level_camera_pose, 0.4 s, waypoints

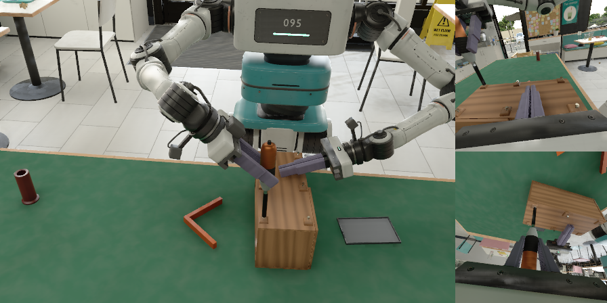R 96 542 694, 71 70 6, -8 0 100, 33. L 158 661 862, -96 29 -7, -7 1 100, 2. Base. Camera 813, 1 57 82, 100 -1 0
R524636423571570506492500600033 L540665466404529493493501600002 B500500500

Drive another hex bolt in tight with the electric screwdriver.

R524632423571570506492500600023 L540668466405531493493500600006
